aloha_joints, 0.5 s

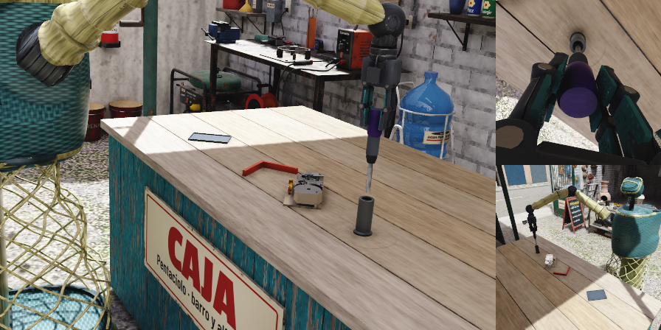R joints 141 39 1 69 -33 -69 130, 798 -674 296, 0 -1 -100, 61 -79 1, 35. Torso joints 589. Base. Camera -15 -1999 643, 33 89 -30, 94 -33 6
[2.463, 0.684, 0.026, 1.203, -0.583, -1.205, 2.269, 0.31, 0.589, 0.000, 0.000, 0.000]

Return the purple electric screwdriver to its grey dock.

[2.409, 0.701, 0.033, 1.235, -0.597, -1.126, 2.284, 0.22, 0.589, 0.000, 0.000, 0.000]
